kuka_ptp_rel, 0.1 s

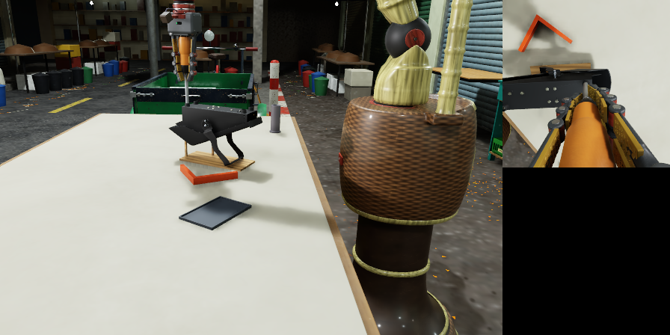R joints -2 24 19 77 -1 59 117, 694 17 269, 0 -2 -100, 91 -42 1, 25. Torso joints 215. Base. Camera 454 1289 400, 3 -95 -31, -100 -3 1

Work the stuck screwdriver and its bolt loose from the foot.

GRIP(6.6)
